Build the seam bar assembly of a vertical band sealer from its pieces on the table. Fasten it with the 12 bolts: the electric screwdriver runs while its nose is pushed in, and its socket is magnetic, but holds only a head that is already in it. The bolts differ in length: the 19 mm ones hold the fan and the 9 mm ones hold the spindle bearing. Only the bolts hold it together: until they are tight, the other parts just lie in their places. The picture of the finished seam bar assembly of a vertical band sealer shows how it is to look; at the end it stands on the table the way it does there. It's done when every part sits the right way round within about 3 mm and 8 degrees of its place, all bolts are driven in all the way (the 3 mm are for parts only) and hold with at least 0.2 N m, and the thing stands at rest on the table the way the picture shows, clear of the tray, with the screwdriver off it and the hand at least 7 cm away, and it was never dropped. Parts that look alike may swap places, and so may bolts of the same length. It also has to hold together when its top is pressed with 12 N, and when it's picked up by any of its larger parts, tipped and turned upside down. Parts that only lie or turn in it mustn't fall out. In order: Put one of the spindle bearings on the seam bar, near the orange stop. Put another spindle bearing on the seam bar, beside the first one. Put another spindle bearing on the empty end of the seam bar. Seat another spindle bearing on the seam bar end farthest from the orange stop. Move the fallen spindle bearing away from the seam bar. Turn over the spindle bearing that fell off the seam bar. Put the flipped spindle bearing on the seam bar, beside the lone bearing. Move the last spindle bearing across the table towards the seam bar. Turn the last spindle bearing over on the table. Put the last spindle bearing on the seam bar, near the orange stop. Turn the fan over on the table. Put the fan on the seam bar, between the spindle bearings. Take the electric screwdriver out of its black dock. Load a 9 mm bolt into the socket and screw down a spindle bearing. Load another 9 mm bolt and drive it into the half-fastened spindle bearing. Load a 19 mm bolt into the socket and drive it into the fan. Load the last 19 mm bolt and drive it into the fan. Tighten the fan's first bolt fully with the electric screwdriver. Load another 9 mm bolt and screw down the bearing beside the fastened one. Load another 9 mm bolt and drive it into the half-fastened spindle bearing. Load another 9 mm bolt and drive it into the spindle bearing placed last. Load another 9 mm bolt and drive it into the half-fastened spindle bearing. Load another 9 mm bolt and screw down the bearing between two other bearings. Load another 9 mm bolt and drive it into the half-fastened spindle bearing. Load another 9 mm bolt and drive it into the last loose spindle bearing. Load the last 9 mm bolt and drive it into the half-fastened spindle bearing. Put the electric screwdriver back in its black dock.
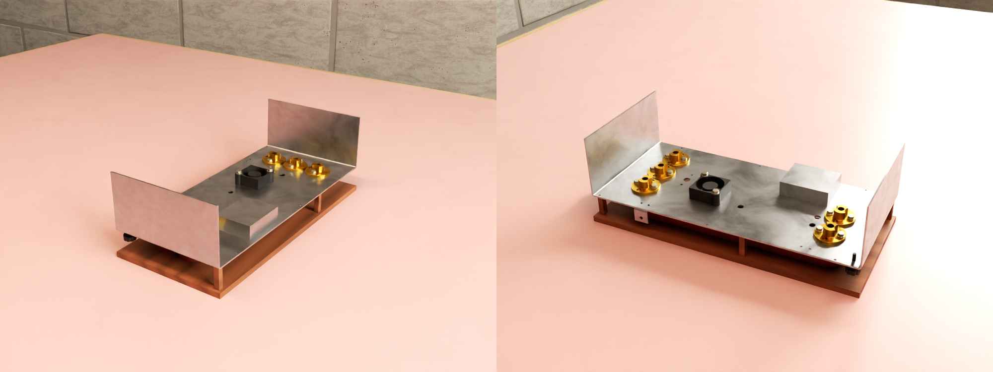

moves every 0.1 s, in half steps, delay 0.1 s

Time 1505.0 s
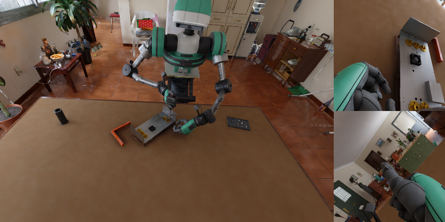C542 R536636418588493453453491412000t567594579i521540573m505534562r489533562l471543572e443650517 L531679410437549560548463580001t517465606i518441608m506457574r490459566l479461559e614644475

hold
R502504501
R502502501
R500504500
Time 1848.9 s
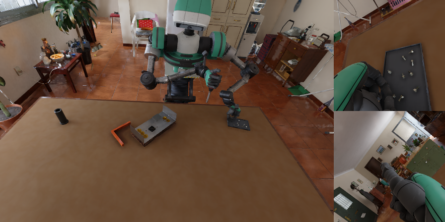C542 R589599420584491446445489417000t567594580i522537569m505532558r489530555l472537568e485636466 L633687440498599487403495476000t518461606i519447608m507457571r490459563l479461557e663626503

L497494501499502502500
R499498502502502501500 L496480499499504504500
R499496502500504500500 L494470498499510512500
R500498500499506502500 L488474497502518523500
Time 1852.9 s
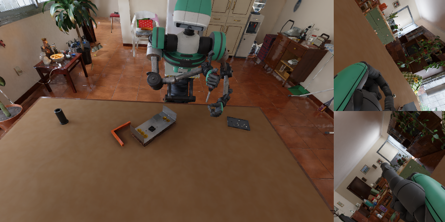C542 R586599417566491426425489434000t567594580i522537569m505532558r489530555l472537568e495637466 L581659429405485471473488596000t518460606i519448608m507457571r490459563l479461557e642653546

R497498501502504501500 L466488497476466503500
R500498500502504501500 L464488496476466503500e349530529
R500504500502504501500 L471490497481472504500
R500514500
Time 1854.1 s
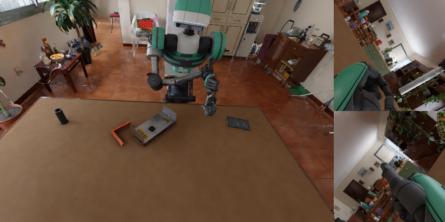C542 R586606416564491423423489437000t567594580i522537569m505532558r489530555l472537568e495639468 L574656427417475451448505585000t518460606i519448608m507457571r490459563l479461557e605663554

hold
hold
hold
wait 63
L502498501499496497500t500497499i500503499
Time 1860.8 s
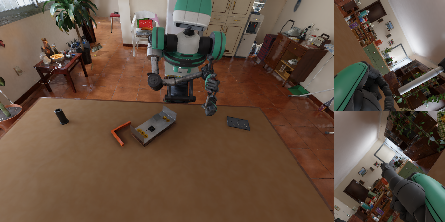C542 R586606416564491423423489437000t567594580i522537569m505532558r489530555l472537568e496639468 L574656427417475451448505585000t518460606i519448608m507457571r490459563l479461557e605663554

L505496503501490491500t501496498i501504498m500500497r500500497l500500498
L507496504501490491500
L503494502502494494500t501495498i501505497m500500497l500500498
L502494501m500500497r500499497l501499498
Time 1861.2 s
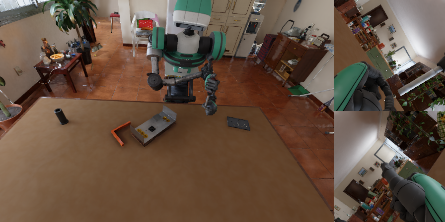C542 R586606416564491424423489437000t567594580i522537569m505532558r489530555l472537568e496639468 L575656427418479446444507583000t518460606i519448608m507457568r490459561l479461555e604662556

L500494500m500500497l501499498
L500494500m500500497r500499497l500499498
Lm500499498l500499498
L500494500r500499498
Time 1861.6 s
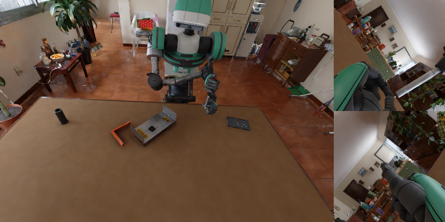C542 R586606416564491423423489437000t567594580i522537569m505532558r489530555l472537568e496639468 L575655427418480446444507582000t518460606i519448608m507457565r490459558l479460553e605662556

Lm500499499l500499499
R500498500 L500494500r499499499
hold
L499498502500496500500
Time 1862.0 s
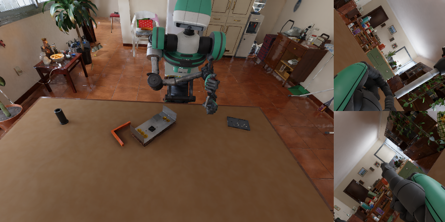C542 R586606416564491423423489437000t567594580i522537569m505532558r489530555l472537568e496639468 L575654427418480446444507582000t518460606i519448608m507455563r490457556l479458551e605662556

L497500501500488500500
L497500501500486500500e460498510
Re499494494
L498498499500502500500e516502498
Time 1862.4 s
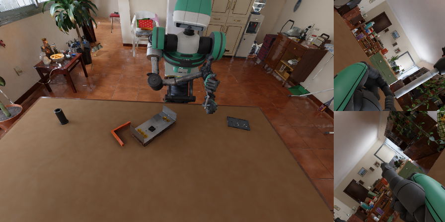C542 R586606416564491423423489437000t567594580i522537569m505532558r489530555l472537568e496639468 L575654427422480440438507578000t518460606i519448608m507455563r489457556l478458551e600661558

L502498501499512502500t500495497
L503500502499518502500
L503500502500520500500
L502498501501516498500
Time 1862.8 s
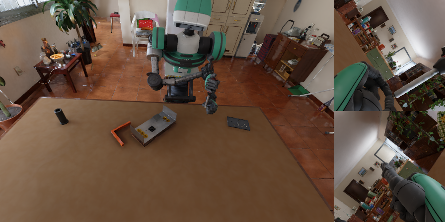C542 R586606416564491424423489437000t567594580i522537569m505532558r489530555l472537568e495639467 L575654427418479447445507583000t518460606i519448608m507455563r489457556l478458551e606662556

L503498502
L501498503500498500500
L499498502499488502500
L497498501500486500500
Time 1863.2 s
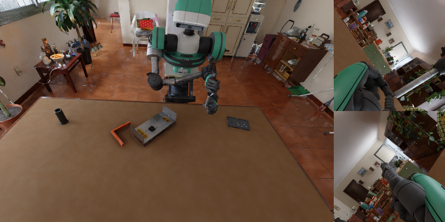C542 R586606416564491423423489437000t567594580i522537569m505532558r489530555l472536568e495639467 L575654428415480451449506586000t518460606i519448608m507455563r489457556l478458551e612662555

L498498499
L498498499
hold
hold
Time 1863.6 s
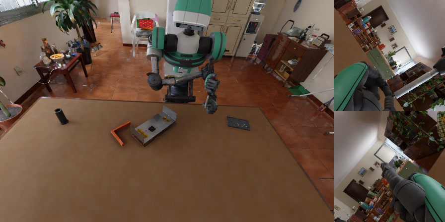C542 R586606416564492423423489437000t567594580i522537569m505532558r489530555l472536568e495639467 L575653427418480446444506582000t517460606i519448608m507455563r489457556l478458551e607662556

hold
hold
L499498502
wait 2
L500500500t501497498i501504497
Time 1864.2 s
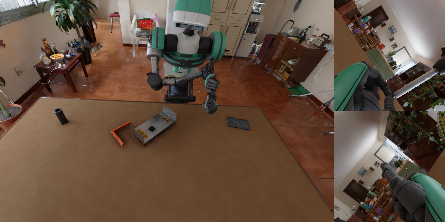C542 R586606416564492424423489437000t567594580i522537569m505532558r489530555l472536568e495639467 L575653427418480446444506582000t517460606i519448608m507455563r489457556l478458551e607662557

Li501503498m500500501
L500504500t501498499m500500502r500500501l500501501
L500506500t500498499i500502499m500501503r500501502l500501502e498500499
L500510500m500501503r500501503l501501503
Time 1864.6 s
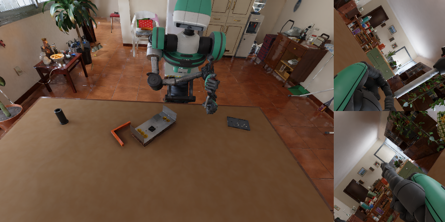C542 R586606416564492423423489437000t567594580i522537569m505532558r489530555l472536568e495639467 L575654427418480446444506582000t518460606i520448608m507455564r490458557l478459552e606662556

L500508500t500499499m500501503r500501503
L502506501l501501502
Lm499500502r500500502
Li500501499m499500502l500500501
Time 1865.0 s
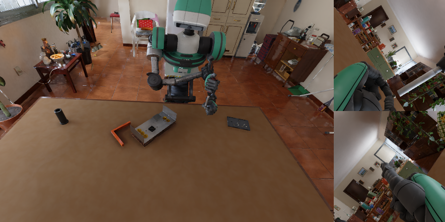C542 R586606416564491424423489437000t567594580i522537569m505532558r489530555l472536568e495639467 L575655427418480446444507582000t517460606i519448608m507457568r490459560l479460555e605662556

Lt500499500r500500502l500500501
Ll500500501
Lm500500501
hold
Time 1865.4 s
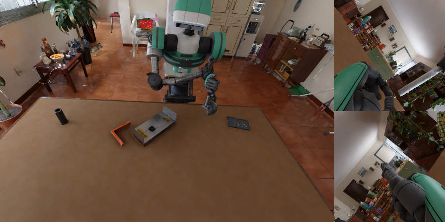C542 R586606416564491423423489437000t567594580i522537569m505532558r489530555l472536568e495639467 L575656427418480446444506582000t517460606i519448608m506457569r490459562l479460556e605662556

hold
hold
Lm500499501
hold
hold
Ll500500501
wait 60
Lt501499499
hold
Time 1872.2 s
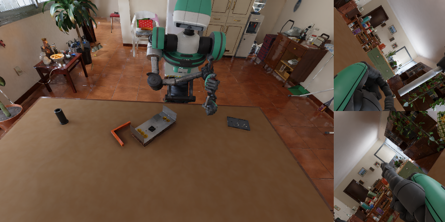C542 R586606416564491423423489437000t567594580i522537569m505532558r489530555l472536568e495639467 L575656427418480446444506582000t517460606i519448608m506456570r490459563l478460557e605662556

hold
hold
Li500501500
Lt500499500
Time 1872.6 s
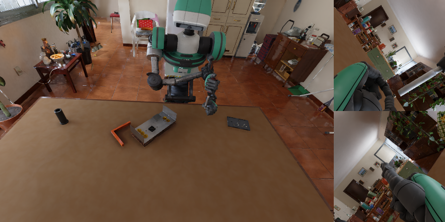C542 R586606416564491424423489437000t567594580i522537569m505532558r489530555l472536568e495639467 L575656427418480446444506582000t518460606i519448608m506456570r490459563l478460557e605662556

hold
hold
hold
hold
hold
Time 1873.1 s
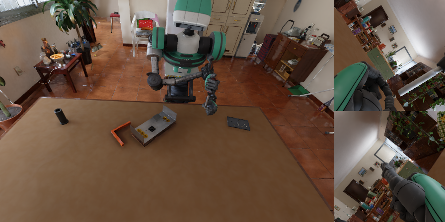C542 R586606416564491423423489437000t567594580i522537569m505532558r489530555l472536568e495639467 L575656427418480446444506582000t518460606i519448608m506456570r490459563l478460557e605662556

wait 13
Lt499499499
Li500502499
hold
Lt500499500
